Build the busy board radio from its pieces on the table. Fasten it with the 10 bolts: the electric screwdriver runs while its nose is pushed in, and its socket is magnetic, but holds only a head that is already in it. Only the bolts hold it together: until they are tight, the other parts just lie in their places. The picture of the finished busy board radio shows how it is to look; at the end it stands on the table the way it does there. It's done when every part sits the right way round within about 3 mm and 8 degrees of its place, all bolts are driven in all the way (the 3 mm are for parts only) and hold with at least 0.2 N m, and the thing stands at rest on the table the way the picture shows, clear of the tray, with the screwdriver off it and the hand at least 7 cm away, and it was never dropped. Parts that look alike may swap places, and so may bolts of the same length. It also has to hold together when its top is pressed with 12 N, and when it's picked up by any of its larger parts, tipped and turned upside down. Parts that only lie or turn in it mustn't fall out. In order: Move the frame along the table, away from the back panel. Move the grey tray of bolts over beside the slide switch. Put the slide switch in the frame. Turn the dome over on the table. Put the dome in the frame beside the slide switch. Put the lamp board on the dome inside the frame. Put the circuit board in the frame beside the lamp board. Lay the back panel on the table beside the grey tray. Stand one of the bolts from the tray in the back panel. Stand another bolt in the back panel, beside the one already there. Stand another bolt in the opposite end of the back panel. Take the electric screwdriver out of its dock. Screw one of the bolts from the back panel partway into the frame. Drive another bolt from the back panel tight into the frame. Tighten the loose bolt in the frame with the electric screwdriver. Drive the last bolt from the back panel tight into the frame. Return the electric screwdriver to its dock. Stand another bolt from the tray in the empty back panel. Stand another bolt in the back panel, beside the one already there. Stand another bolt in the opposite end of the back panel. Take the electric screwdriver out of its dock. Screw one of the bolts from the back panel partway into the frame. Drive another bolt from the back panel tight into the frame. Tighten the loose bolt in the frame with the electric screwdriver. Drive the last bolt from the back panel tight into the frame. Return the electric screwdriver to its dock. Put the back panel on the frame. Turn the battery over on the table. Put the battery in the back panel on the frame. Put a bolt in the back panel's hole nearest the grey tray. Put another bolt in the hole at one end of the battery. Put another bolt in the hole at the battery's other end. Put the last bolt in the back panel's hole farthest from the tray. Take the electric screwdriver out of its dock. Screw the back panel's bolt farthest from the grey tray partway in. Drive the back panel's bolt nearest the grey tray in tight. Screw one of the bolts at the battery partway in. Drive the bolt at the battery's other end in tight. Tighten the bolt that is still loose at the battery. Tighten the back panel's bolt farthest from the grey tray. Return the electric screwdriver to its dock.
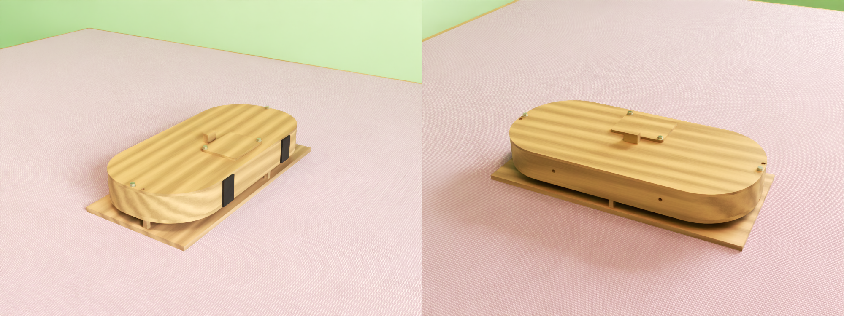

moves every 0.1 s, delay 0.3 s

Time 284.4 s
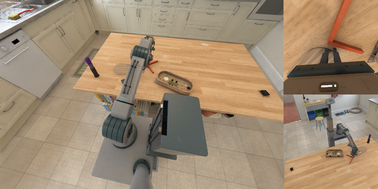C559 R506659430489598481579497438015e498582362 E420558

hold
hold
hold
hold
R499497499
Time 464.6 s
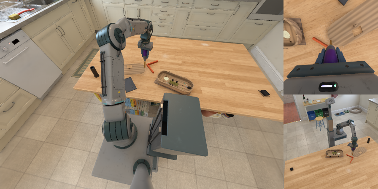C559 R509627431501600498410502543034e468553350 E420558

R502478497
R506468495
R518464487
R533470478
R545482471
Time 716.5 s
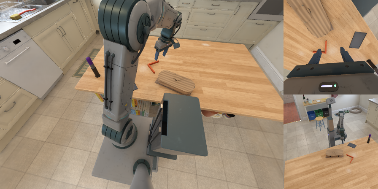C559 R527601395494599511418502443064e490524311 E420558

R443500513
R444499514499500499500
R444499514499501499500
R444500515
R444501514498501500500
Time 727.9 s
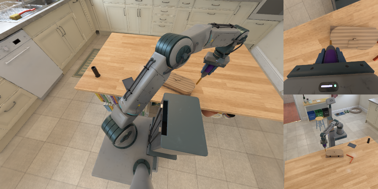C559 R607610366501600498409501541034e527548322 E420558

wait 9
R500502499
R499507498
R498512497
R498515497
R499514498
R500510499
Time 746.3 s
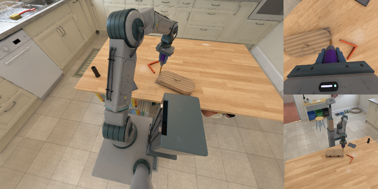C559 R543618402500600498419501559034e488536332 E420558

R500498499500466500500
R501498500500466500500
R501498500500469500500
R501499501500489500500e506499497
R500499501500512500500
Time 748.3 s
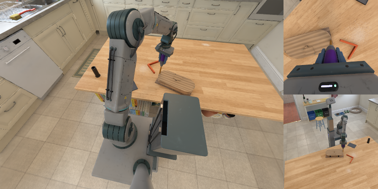C559 R543618402500600499424501565034e488536332 E420558

hold
hold
hold
R500500500
R500501499
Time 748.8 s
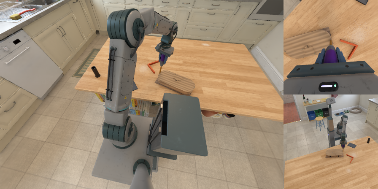C559 R543618402500600498424501565034e488536332 E420558

R500502499
R500503500
R500504500
hold
hold
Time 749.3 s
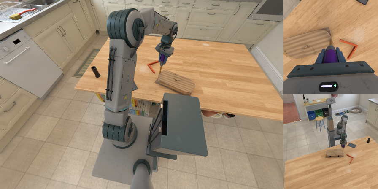C559 R543618402500600499424501565034e488536332 E420558

R500503500
hold
hold
hold
R500504500
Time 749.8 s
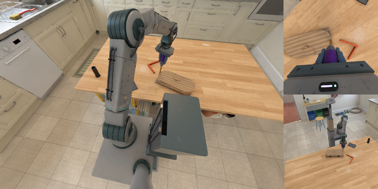C559 R543619402500600499424501565034e488536332 E420558

hold
hold
hold
hold
R500504499
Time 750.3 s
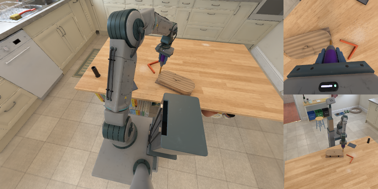C559 R543619402500600499424501565034e488536332 E420558

hold
hold
R500503500
hold
hold
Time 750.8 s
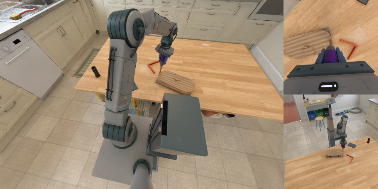C559 R543619402500600499424501565034e488536332 E420558

hold
R500504500
hold
hold
hold
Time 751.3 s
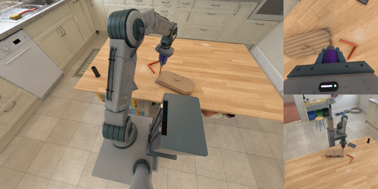C559 R543619402500600499424501565034e488536332 E420558

hold
hold
R500504500
R500504499
hold
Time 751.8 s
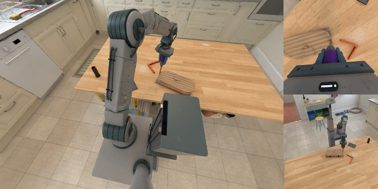C559 R543619402500600499424501565034e488536332 E420558

hold
R500504500
hold
hold
hold
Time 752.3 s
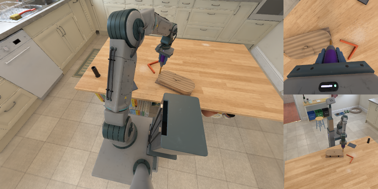C559 R543620402500600499424501565034e488536332 E420558

hold
hold
hold
hold
hold
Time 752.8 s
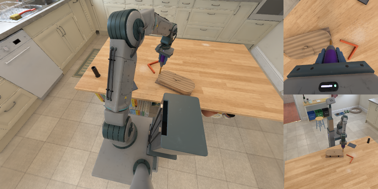C559 R543620402500600499424501565034e488536332 E420558

hold
hold
hold
hold
hold
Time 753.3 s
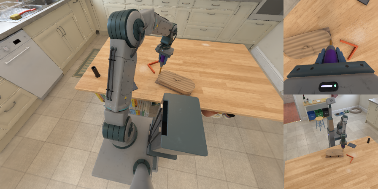C559 R543620402500600499424501564034e488536332 E420558

hold
hold
hold
R500501500
R502499499500500501500
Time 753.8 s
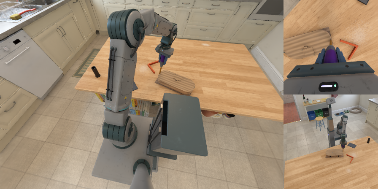C559 R543620402500600499424501565034e488536332 E420558

R505499499500500505500
R509500498501501508500
R511501498501501512500
R513501498501500513500
R513501499501500512500
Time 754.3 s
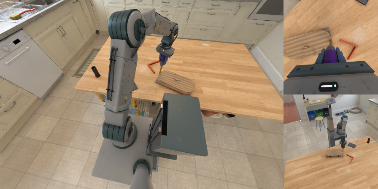C559 R544619402496600499424497565034e492537332 E420558

R511501499501500510500
R507499499501500505500
R503496499
R501492499500500498500
R501488499500500498500
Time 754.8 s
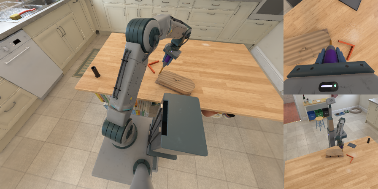C559 R551621401475597501427480565034e503543334 E420558

R504486499500500497500
R509485499499500496500
R517480498499499494500
R528479498499499492500
R539485497499499490500
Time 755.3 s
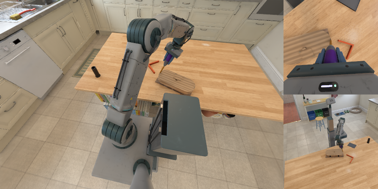C559 R552616401478598501426482565034e502541333 E420558

R545495497499500489500
R541500497499500490500
R532500497499500492500
R521499498500500495500
R513500499500500497500
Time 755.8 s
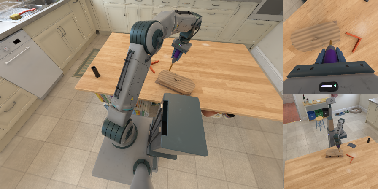C559 R569609400493600499424496565034e506545335 E420558

R505499500
hold
hold
hold
hold
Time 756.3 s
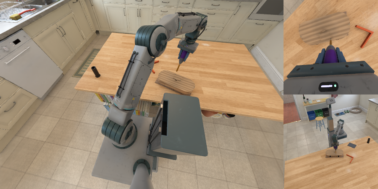C559 R577610399500600498424501565034e509547336 E420558

hold
hold
hold
hold
hold
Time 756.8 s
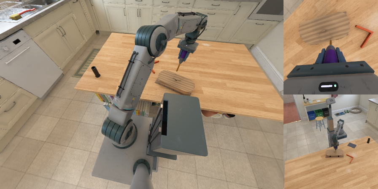C559 R577609399500600498424501565034e509547336 E420558

hold
hold
hold
R500500499500498500500
R500501499500495500500
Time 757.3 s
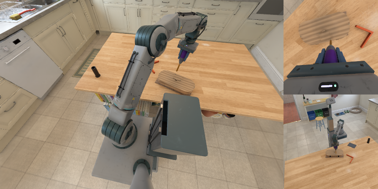C559 R577609399500600498424501565034e509547336 E420558

R499504499500490500500
R498506499500485500500
R498507498500483500500
R499507498500482499500
R500508498500486499500
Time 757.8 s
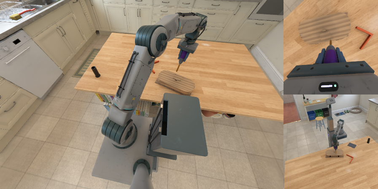C559 R577610399500600498419501559034e509547336 E420558

R499510499500491500500
R500509499
R500506500500498500500
R500503500
hold
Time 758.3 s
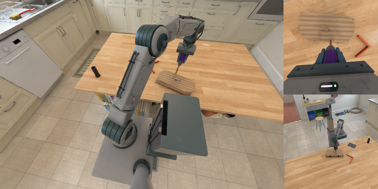C559 R575615399501600499407502536034e509547335 E420558

hold
hold
hold
hold
hold
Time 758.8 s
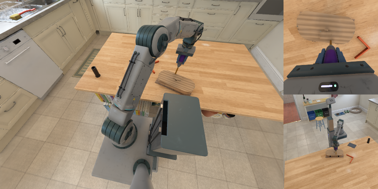C559 R575617399501600499406501534034e509547335 E420558

hold
R500500500500507500500
R501500500500517500500
R500500500500526499500
R499500500500531499500
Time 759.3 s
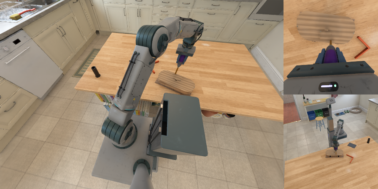C559 R575617399501600499406501534034e510547335 E420558

R499500500500533499500
R500500500500534500500
R500500500500534500500
R500499500500534500500
R501499499500534500500
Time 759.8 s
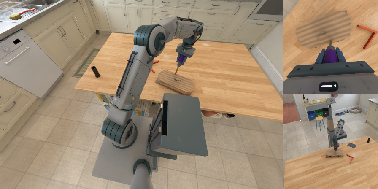C559 R576617398500600498430501572034e507548337 E420558

R501499500499533500500
R500499501499515500500
R500499501500491499500
R500499500500476499500
R500499498500471500500
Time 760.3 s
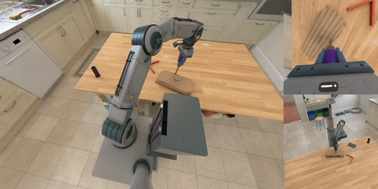C559 R578617396499600499484501599034e505549340 E420558

R500500499500469500500
R500499499500467500500
R500499499500468500500
R500500500500470500500
R500500500500474500500
